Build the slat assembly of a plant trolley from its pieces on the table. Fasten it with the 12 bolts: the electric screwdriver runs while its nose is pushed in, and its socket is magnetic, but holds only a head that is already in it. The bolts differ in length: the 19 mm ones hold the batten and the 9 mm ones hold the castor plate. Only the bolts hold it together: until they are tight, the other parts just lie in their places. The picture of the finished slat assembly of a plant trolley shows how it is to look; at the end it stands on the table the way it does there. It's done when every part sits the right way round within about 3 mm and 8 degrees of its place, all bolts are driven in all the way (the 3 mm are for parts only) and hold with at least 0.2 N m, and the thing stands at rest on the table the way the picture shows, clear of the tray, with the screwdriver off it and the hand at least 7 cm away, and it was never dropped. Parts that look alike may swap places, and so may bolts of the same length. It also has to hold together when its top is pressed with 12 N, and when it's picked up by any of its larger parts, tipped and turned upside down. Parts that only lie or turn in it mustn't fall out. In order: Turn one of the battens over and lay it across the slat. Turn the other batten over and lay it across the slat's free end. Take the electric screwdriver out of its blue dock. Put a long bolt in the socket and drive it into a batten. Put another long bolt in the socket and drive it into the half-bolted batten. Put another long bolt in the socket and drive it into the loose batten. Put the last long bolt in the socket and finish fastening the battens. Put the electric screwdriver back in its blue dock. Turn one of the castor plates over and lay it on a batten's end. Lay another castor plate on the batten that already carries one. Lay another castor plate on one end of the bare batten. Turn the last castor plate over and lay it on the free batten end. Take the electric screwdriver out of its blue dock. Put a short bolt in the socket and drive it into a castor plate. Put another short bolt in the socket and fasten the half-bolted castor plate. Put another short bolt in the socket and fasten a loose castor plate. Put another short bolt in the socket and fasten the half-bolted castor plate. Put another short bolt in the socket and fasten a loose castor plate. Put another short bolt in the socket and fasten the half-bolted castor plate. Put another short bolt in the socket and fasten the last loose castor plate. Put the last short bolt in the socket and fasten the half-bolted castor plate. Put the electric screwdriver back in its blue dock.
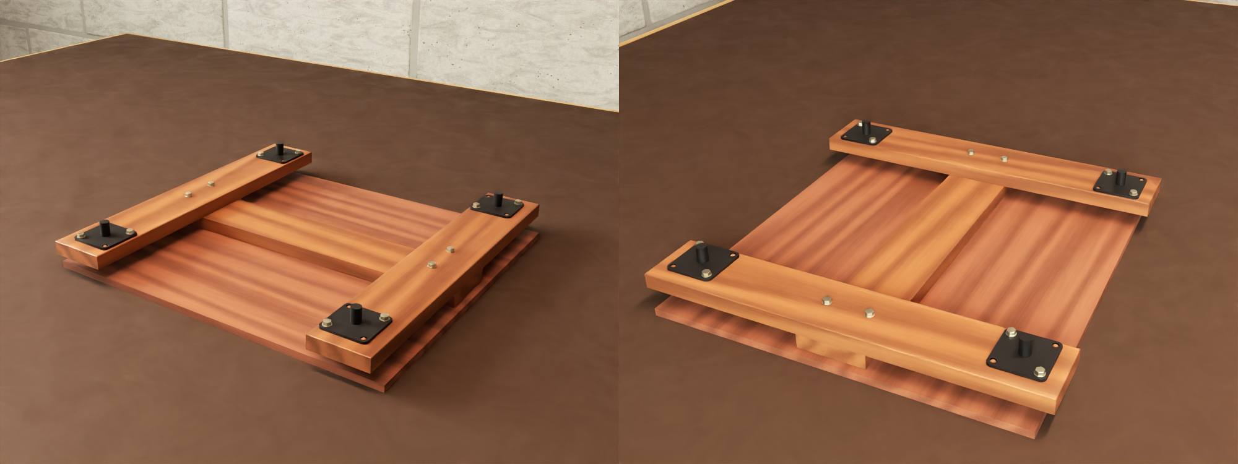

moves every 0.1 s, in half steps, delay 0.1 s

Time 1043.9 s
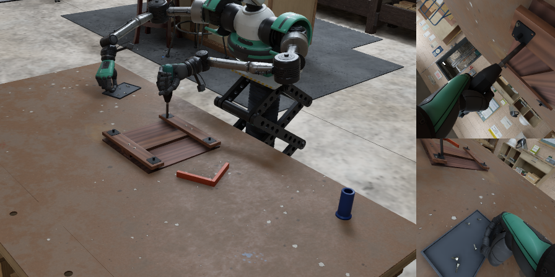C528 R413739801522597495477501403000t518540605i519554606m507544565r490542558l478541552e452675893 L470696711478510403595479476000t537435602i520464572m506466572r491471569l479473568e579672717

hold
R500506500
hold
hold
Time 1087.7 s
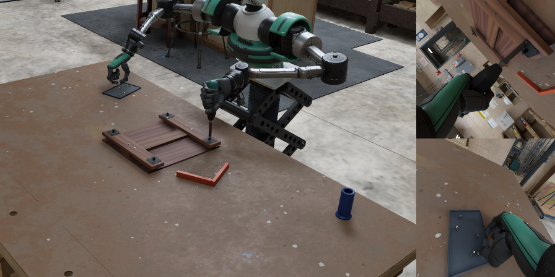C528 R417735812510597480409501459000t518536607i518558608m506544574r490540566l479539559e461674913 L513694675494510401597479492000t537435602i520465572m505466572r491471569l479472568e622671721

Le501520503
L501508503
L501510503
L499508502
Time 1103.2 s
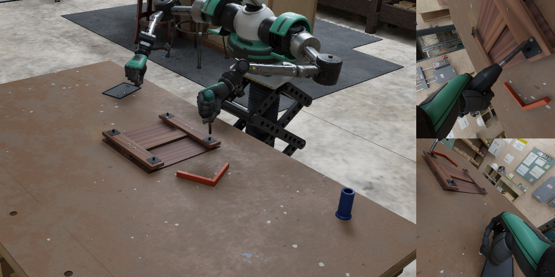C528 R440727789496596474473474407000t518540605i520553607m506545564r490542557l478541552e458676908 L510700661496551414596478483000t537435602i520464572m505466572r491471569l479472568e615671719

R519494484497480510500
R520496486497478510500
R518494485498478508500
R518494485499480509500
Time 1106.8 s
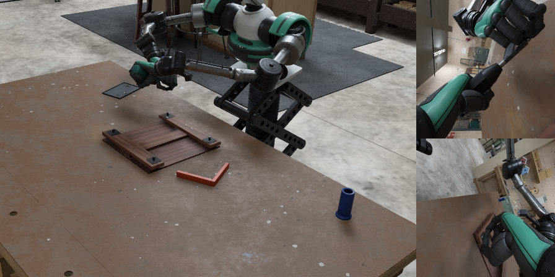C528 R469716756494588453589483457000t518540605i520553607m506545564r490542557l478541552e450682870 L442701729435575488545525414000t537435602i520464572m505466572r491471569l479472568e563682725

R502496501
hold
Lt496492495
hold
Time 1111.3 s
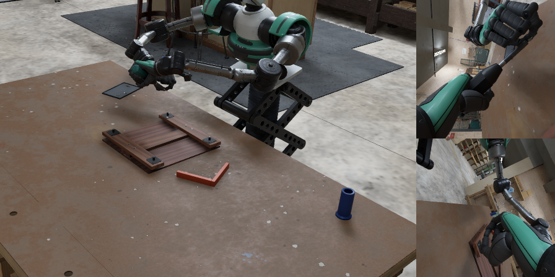C528 R470717757520580443589461477000t518540605i520553607m506545564r490542557l478541552e453691868 L441701729435575488545525415000t537435602i520465572m506466572r491471569l479472568e562682725

R502500501489486484500 Lm500490482
R499500502490486485500
R500500500490484485500
R500498500490484485500e507508474
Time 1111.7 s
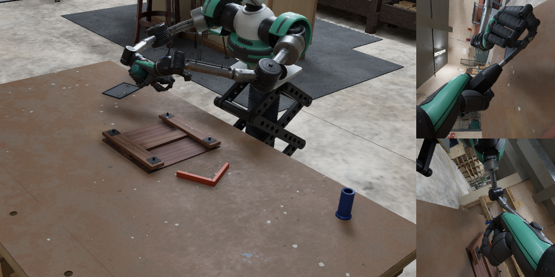C528 R470717757535572440586449489000t518540606i519553607m507545564r490542557l478541552e455695864 L441701729435575488545525415000t537435602i520465572m506466572r491471569l479472568e562682725

R500498500491488488500
hold
hold
Lm499490482
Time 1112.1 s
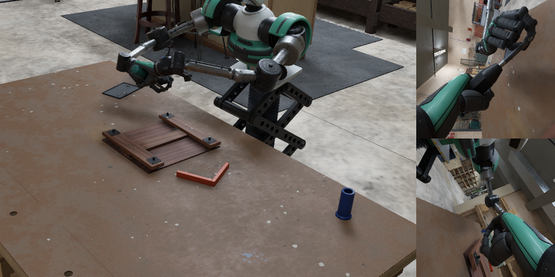C528 R471716757546565440581442500000t518540606i519553607m507545564r490542557l478541552e456696860 L441701729435575488545525415000t537435602i520465572m506466572r491471569l479472568e562682725

hold
R502500501
hold
hold
L502496501i501491479
hold
hold
Lm500490482
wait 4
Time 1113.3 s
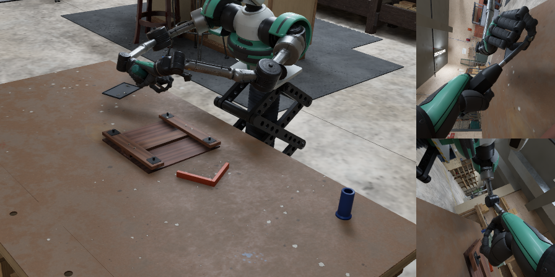C528 R471716757546565440581442499000t518540606i519553607m507545564r490542557l478541552e456696860 L441701729435575488545525415000t537435602i519465572m505466572r491471569l479472568e562682725

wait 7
Rt500503498
hold
hold
Li502492479l499487479
R500498500 Lm501490482l498487479
R498496499
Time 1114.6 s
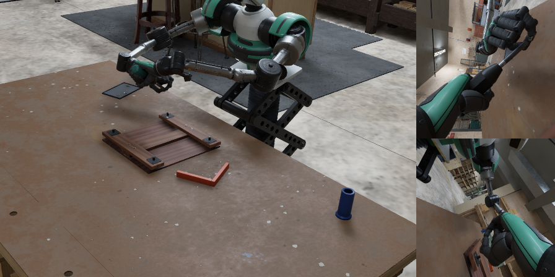C528 R471716757546565440581442499000t518540606i519553607m507545564r490542557l478541552e456696860 L441701729435575488545525415000t537435602i520465572m505466572r491471569l479472568e562682725

R497494498
R498494496501500503500
R500494496
Lm500490482
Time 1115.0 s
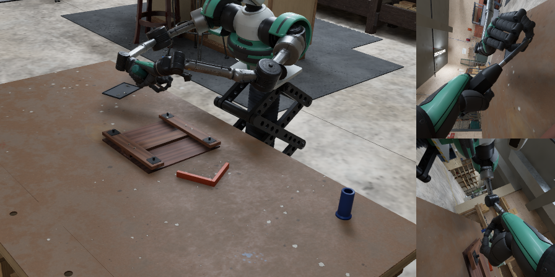C528 R470715756545566440582443499000t518540606i519553607m507545564r490542557l478541552e456696859 L441701729435575488545525415000t537435602i520465572m506466572r491471569l479472568e562682725

Lt497492495
R499500502500502500500
hold
R502498501
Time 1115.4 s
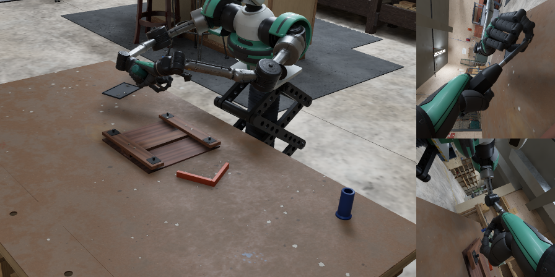C528 R470715756545566440582443498000t518540606i519553607m507545564r490542557l478541552e456696859 L441701729435575488545525415000t537435602i520465572m506466572r491471569l479472568e562682725

hold
Lm499490482
hold
Ll499487479
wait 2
R501496498
R500494496498498499500
R499494497498496496500 Ll498487479
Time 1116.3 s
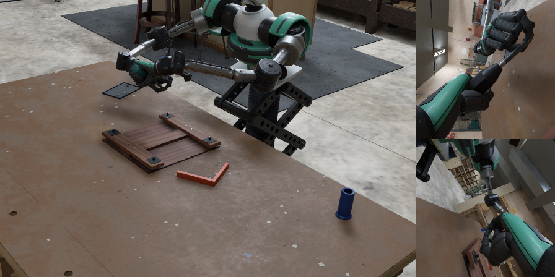C528 R470715756545566440582443498000t518540606i519553607m507545564r490542557l478541552e456696859 L441701729435575488545525415000t537435602i520465572m505466572r491471569l479472568e562682725

R498496499498496496500
R498498499502504504500t499503498
R500496500507508509500t499503499 Lm500490483
R501496503502504504500
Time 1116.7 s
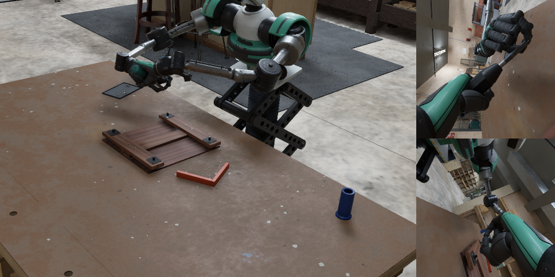C528 R470715755546565440582442499000t518540606i519553608m507545564r490542557l478541552e456696858 L441701728435575488545525415000t537435602i520465572m505466572r491471569l479472568e562682725

R501498503497498498500
hold
R502500501
R502500504
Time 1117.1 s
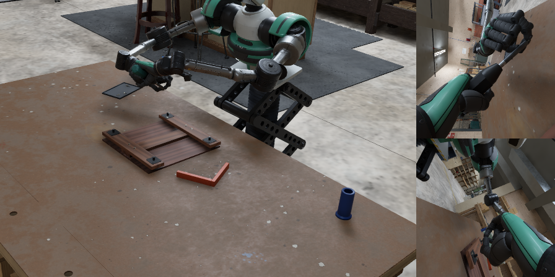C528 R470715755545566439582443499000t517540606i519553608m507545564r490542557l478541552e456696858 L441701729435575488545525415000t537435602i520465572m505466572r491471569l479472568e562682725

R502502504 Lm500490482
R504502505
R506504506
Rt501503499i501496498
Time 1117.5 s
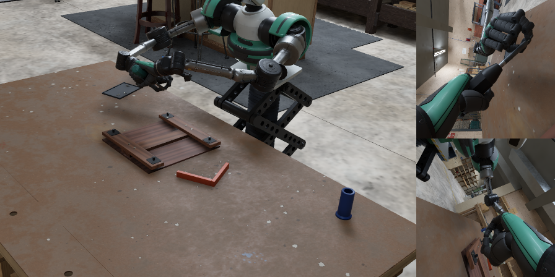C528 R470715756545566439582443499000t516540606i519553608m507545564r490542557l478541552e456696859 L441701729435575487545525415000t537435602i520465572m505466572r491471569l479472568e562682725

R505500503
R503502502t501503499
Ri500497499
hold
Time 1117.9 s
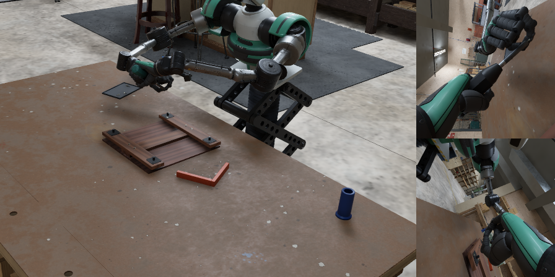C528 R471716756545566439582443499000t517541606i520551607m507545564r490542557l478541552e456697860 L441701729435575488545525415000t537435602i520465572m505466572r491471569l479472568e562682725

Rt501503498
Rt501504498
hold
hold
Lr499489481
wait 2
Li501491479
hold
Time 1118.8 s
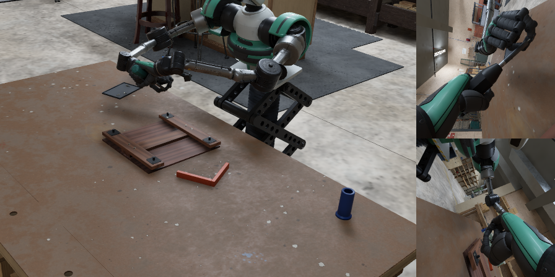C528 R471716756545566439582443499000t517541606i519551607m507545564r490542557l478541552e456697860 L441701729435575488545525415000t537435602i519465572m505466572r491471569l479472568e562682725

hold
hold
hold
hold
hold
hold
hold
Lr499489480
hold
hold
hold
hold
hold
hold
hold
hold
Li502492479
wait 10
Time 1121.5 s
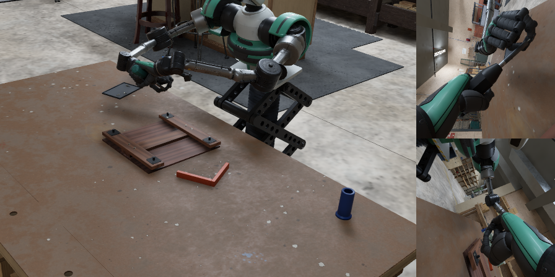C528 R471716756545566439582443499000t517541606i519551607m507545564r490542557l478541552e456697860 L441701729435575488545525415000t537435602i520465572m505466572r491471569l479472568e562682725

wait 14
Lr498489480
hold
hold
hold
Lr499489480
Lm501490481
hold
hold
hold
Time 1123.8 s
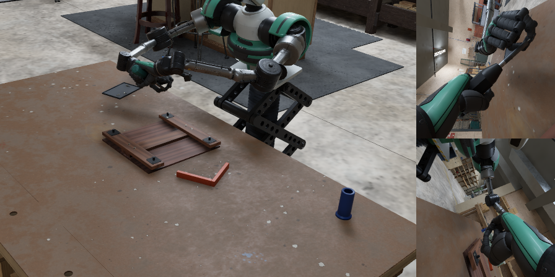C528 R471716756545566439582443499000t517541606i519551607m507545564r490542557l478541552e456697860 L441701729435575488545525415000t537435602i520465572m505466572r491471569l479472568e562682725

hold
Lm500490481
hold
hold
hold
hold
hold
Lm499490482
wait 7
Li501491479
Lm500490481
hold
R504502505t501503498m500500501r500500501l500500501 L500490493
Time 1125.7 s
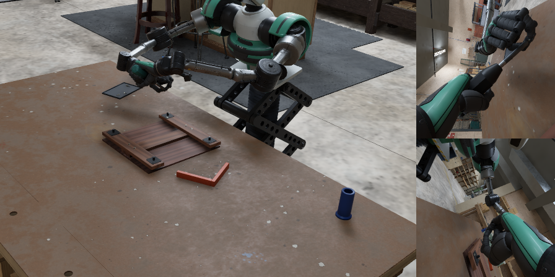C528 R471716756545566439582443499000t517541606i519551607m507545564r490542557l478541552e456697860 L441701729435575488545525415000t537435602i519465572m505466572r491471569l479472568e562682725

R510512515t501500499i500501499m500500502r500499504l501499503 L497478477498498499500
R504516524504506498500t500497500i499505500m500499507l500499503e498502531 L511470462491490499500
R490512529513516494500t500496501i499507501m500499505r500498506l500498505 L540474452482482499500
R475506529520528491500t500496501r500499505l500499504 L565478446474474501500e584474462
